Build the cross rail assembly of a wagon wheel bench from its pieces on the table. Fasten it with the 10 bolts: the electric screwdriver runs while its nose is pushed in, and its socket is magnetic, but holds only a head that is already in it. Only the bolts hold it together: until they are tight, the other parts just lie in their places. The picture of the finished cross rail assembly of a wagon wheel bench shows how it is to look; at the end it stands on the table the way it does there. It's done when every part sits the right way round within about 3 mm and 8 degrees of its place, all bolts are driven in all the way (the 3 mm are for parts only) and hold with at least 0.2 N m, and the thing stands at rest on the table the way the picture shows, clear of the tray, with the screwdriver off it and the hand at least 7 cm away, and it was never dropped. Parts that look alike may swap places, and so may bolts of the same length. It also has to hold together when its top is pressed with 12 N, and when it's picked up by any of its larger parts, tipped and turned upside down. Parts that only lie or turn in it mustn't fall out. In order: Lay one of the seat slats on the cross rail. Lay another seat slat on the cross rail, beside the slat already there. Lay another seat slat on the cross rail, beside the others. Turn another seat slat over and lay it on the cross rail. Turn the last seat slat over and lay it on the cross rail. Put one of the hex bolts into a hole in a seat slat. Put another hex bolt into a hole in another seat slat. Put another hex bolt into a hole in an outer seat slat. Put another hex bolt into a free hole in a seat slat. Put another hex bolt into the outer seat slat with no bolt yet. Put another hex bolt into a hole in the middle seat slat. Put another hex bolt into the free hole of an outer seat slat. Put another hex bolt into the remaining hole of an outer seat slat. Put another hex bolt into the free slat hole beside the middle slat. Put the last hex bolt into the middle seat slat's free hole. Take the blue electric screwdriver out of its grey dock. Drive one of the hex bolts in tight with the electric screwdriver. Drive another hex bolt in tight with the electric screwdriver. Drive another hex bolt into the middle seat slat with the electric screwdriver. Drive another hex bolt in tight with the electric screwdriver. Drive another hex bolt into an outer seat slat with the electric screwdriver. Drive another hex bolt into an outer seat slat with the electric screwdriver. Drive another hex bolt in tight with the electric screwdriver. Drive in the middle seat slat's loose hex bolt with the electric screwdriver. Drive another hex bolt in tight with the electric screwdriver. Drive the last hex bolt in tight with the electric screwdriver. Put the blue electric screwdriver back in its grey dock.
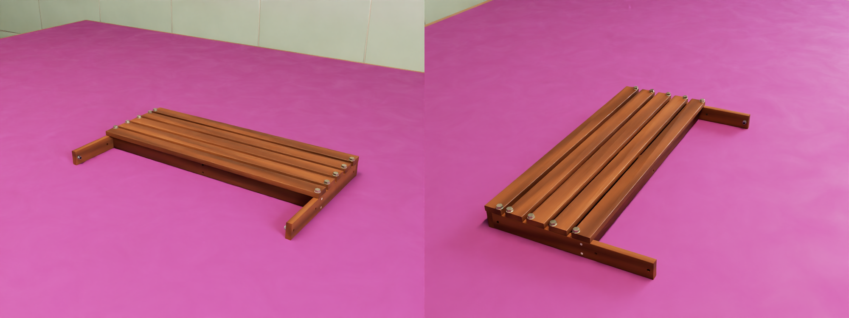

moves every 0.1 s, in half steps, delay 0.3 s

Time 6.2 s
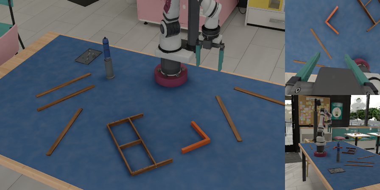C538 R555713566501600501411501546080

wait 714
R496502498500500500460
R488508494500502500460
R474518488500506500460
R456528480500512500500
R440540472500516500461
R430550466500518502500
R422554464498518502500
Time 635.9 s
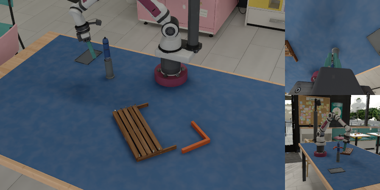C538 R427747644522597493485511598006

R554520406498532500500
R556526408496532500500
R558534412496532498500
R560540416496530498500
R560546422498530500500
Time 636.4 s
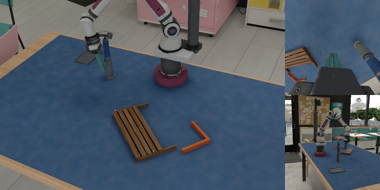C538 R441751619519597486513511598006

R560552426498528500500
R554560434498526500500
R546564444496522500500
R532564462496516500500
R520562476498512500500
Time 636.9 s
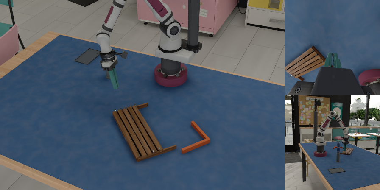C538 R457764599515597482538511592006

R512548488
R506530494
R500514498
hold
R500500500
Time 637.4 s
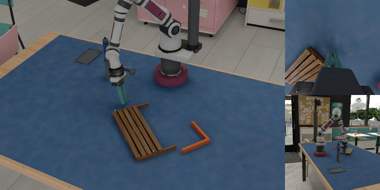C538 R462778593513597479546512588006

hold
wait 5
R500504500
R500508500
R500508500
R500506500
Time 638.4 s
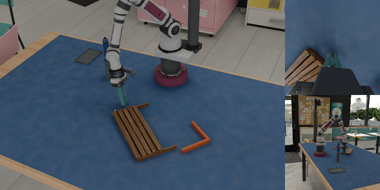C538 R462779593513597479546513588006

hold
R500502500500500500514
R500500500500500500509
hold
hold
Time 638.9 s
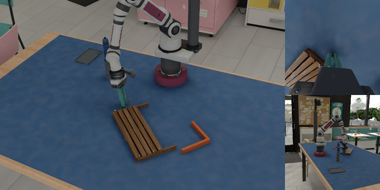C538 R462780593513597479546513588008

hold
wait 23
R500500500498500496500
R500496500496500488500
R500494500492500476500
R500494500484498460500
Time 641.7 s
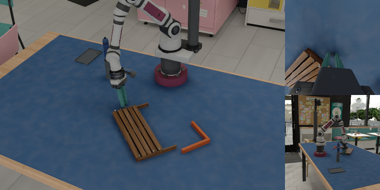C538 R462780593514597479546513588015

R500496502478496446500
R500496502476496440500
R500496500476498438500
R500498500478498438500
R500498500480496446500
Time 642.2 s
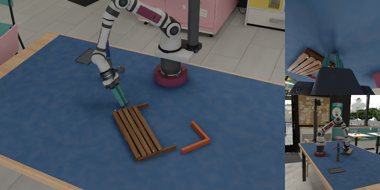C538 R462778593550580467548507588015

R500500500484498460500
R500500500490500476500
hold
R500500500498500498500
hold
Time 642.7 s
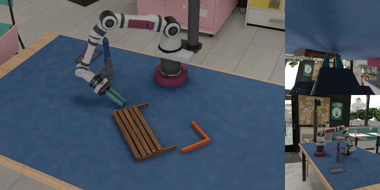C538 R462778593578547458547500588015

hold
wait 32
R500502500
R500504500
R500504500
R500504500500500500485
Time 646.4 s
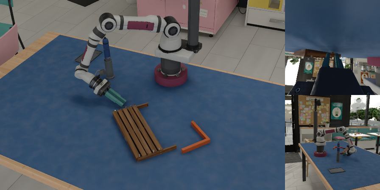C538 R462778593578546458547500588015

R500504500
hold
hold
hold
hold
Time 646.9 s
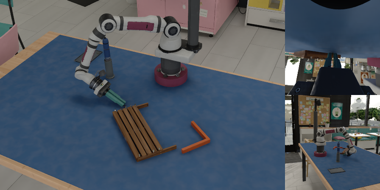C538 R462779593578546458547500588006

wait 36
R500500500
R500490500
R500476500
R502464496500498502500
R504458486500496506500
R512464468502492514500
R518474448504488524500
R522480428504484536500
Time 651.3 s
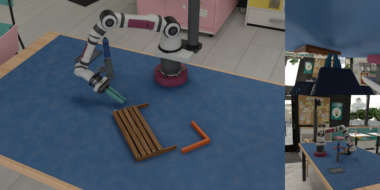C538 R462772591577548459546502589006

R526482412504480544500
R528484404504480546500
R526488402504480546500
R524488400502480548500
R524490400502478548500
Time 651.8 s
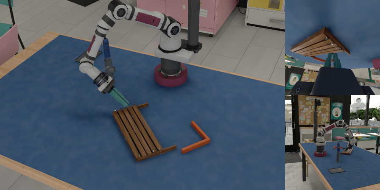C538 R469766572563573473529510595006

R526492400504478548500
R526492398504478548500
R524494396502478550500
R522496396502478550500
R522498396502480548500
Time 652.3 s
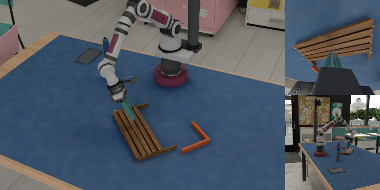C538 R476764546530595487504513599006

R522500394502478548500
R522502396502478548500
R522506404502480546500
R518518424500484538500
R512528446500488526500
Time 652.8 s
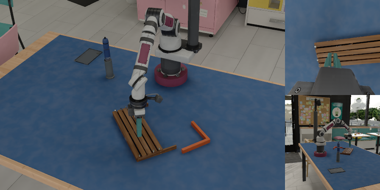C538 R483764520489599493480505598006

R506530470500494514500
R502524486500498506500
R500512496498498502500
hold
R498502500
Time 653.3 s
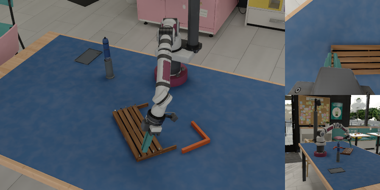C538 R486770507469595492471499596006

hold
hold
hold
hold
hold
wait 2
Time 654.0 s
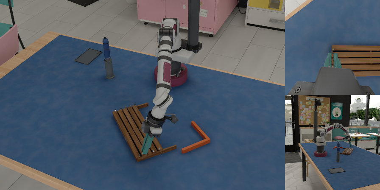C538 R486770507469595491470499595006

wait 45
R500504500502500500500
R500508500502498500500
R500510500
R500510500
R500508500
R500506500498498502500
R500506500
hold
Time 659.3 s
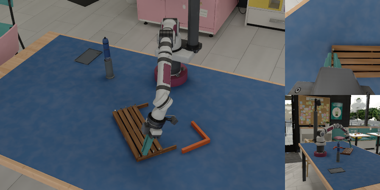C538 R486773507469595492469498595006

R498502500
R498502500
hold
R500502500
hold
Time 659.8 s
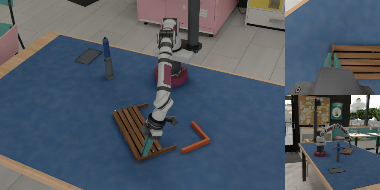C538 R485774507468594491469499595006

R500500500
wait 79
R500500500500500500515
R500500500500500500506
hold
hold
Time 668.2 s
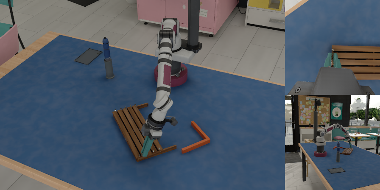C538 R485774507468594491469499595006

hold
hold
R500496500
R500486500
R498476500
R492470506502500500500
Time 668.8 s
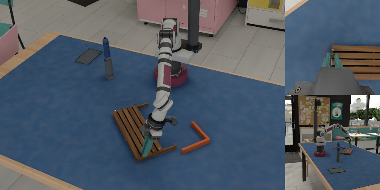C538 R485774507468594491469499595012

R484472514504500498500
R466484530506500496500
R446498544508498492500
R430502558510498490500
R420504568512498488500
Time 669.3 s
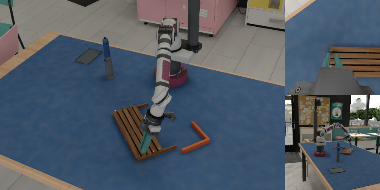C538 R483767509469595492468498595012

R418502574512496488500
R418502574510496488500
R420504574508496486500
R420504576506496486500
R424504576504498486500
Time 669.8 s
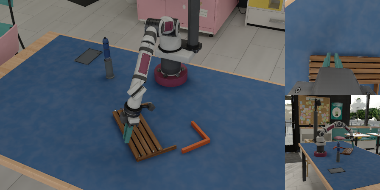C538 R461768528481598500465493593012

R426504578504498486500
R428504578502496488500
R428504580500496488500
R432504584496496488500
R436502586496496488500
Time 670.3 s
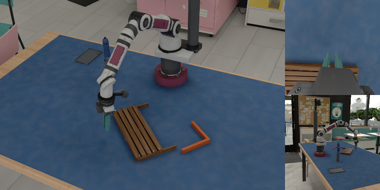C538 R440769548494600502460495592012

R438502588494496490500
R442504590492496490500
R446504594492496492500
R450502596490498494500
R454502598488498494500
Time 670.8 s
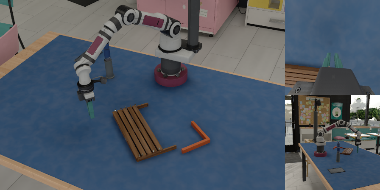C538 R423770571505600496457506590012

R458502600488498496500
R464502600488498498500
R468502600486498500500
R474502602486498502500
R478500606486498504500
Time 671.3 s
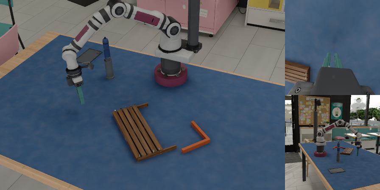C538 R411770597510598484455519587012

R484502604486498506500
R488504604488500508500
R492504606488500510500
R496504608488500512500
R500502606490502514500
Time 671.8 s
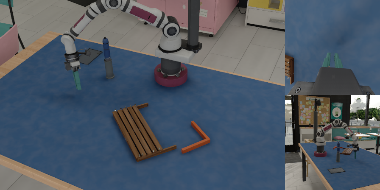C538 R406771622507595471453529584012

R504502604490502514500
R508502604492502514500
R512502606494502516500
R514502606496502518500
R516504606496504518500
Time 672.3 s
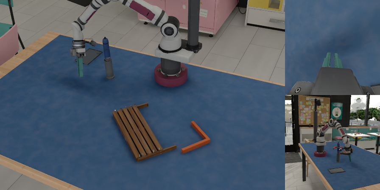C538 R405771653494591459450533580012

R520504606498504518500
R522502606500504520500
R522502606502504520500
R522502606504506520500
R524502602506506520500
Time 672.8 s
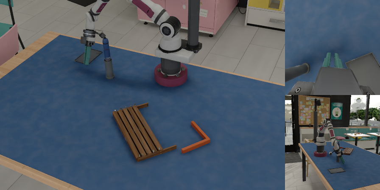C538 R410772682477587456447527581012

R522506596506506518500
R518512578506506514500
R514516558506504510500
R508518534504502506500
R504516514
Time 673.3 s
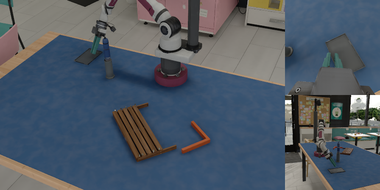C538 R415773706461583459448516584012

R500510504
hold
hold
hold
hold
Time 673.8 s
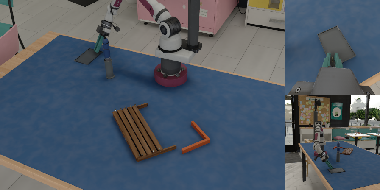C538 R416776712457582462448513584012

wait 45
R500504500
R500508500
R500508500
R500508500
R500508500
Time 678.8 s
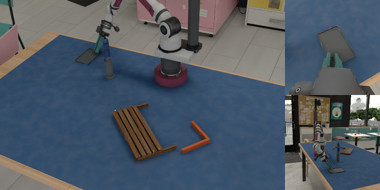C538 R416777712457582462448512585012

R500508498500498500488
hold
hold
hold
hold
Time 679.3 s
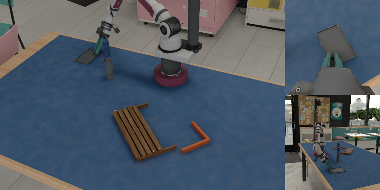C538 R416779712458582462447512584010

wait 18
R500498500
R500486500
R498476496
R496472488498502496500
R488476476494502490500
R480488456490504480500
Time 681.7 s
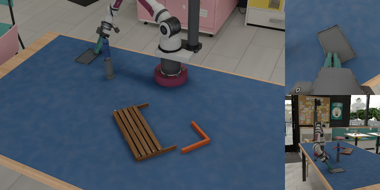C538 R416777712458582462447512584006

R472496436490506470500
R468500416490508462500
R466502404492510458500
R468502402496512458500
R472502400502512458500
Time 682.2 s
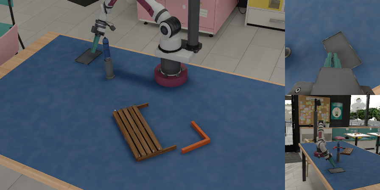C538 R410773697474587457456529585005

R476504398508514458500
R480504398512516462500
R486502398516516464500
R490502400520518468500
R494502402526518472500
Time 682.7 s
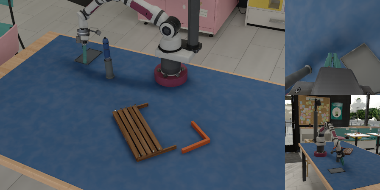C538 R404774670504593463480537591005

R500502402528518478500
R504502400530520482500
R508500400534520488500
R514500400536520492500
R518500402534520498500
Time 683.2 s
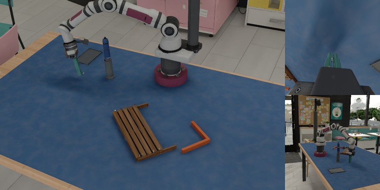C538 R403774644523596485503515599005

R522500402534520504500
R524500402534520508500
R528500404534520514500
R532500406530520520500
R536498406528520526500
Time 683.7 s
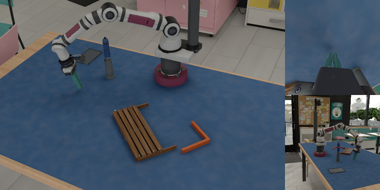C538 R408774617523597513521482596005

R538498408524520530500
R542500408520520534500
R548500408516518536500
R552500412510518540500
R556500416504516544500
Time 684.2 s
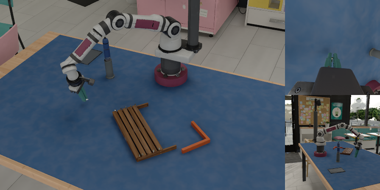C538 R418774593503594535545467583005

R560500418498516546500
R562498422492514546500
R562498426488512544500
R558502436484510538500
R548510452484508528500
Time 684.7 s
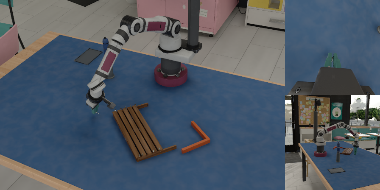C538 R434774571471587540566488574005

R534516468488506518500
R516518484494504510500
R506514494
R502508498
R500502500
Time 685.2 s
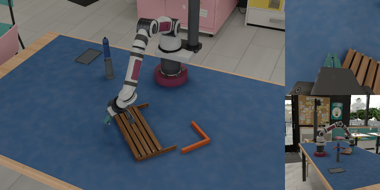C538 R444776560454582534571511570005

hold
hold
hold
hold
hold
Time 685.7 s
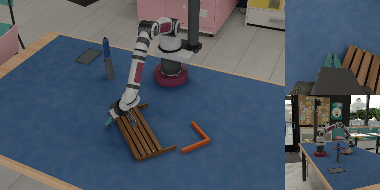C538 R445778559453582534571512570005

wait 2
R500504500
R500508500
R500508500
R500506500
hold
R500500500500500500515
R500500500500500500510
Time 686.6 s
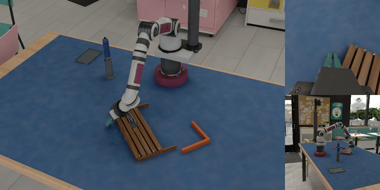C538 R445779559453582534571512570005

hold
hold
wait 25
R500500498494500496500
R502500498488498488500
R504500498478498474500
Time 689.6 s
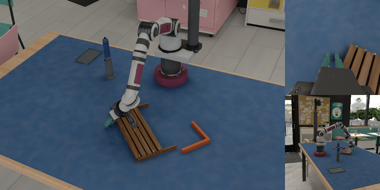C538 R445779559453582534571512570015

R506500498466498462500
R506498496458498456500
R504498496458496456500
R502496496460496458500
R502496498464498462500
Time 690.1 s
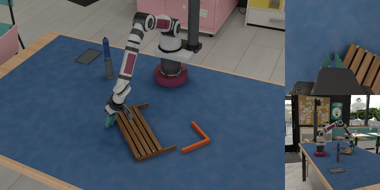C538 R446779559476596512572510568015

R502498498466498464500
R502498498466498464500
R502498498462498460500
R502498498458496456500
R502498496456496454500
